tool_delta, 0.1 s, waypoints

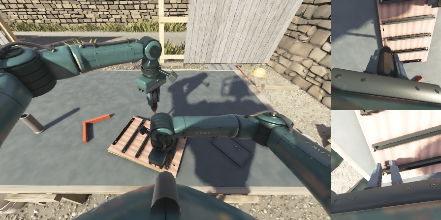R -11 470 214, 0 100 0, 38 0 92, 19. L -49 332 413, 0 100 -1, -64 -1 -77, 30. Base. Head 0 43. Camera 510, 0 68 73, 100 0 0

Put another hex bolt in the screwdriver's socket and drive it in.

R500500509500500500491 L500500502500500501470 B500500500 E499500
